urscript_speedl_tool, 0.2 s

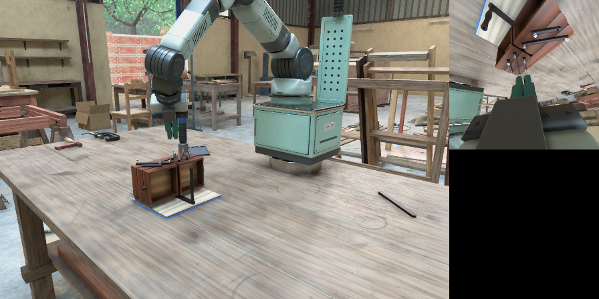R -151 196 924, -4 87 49, -100 1 -8, 6. Camera 389, 0 26 97, 100 1 0

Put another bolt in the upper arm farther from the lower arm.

speedl(in_tool([0.130, 0.136, -0.055, -0.19, -0.09, -0.35]), a=5)
rq_move(243)
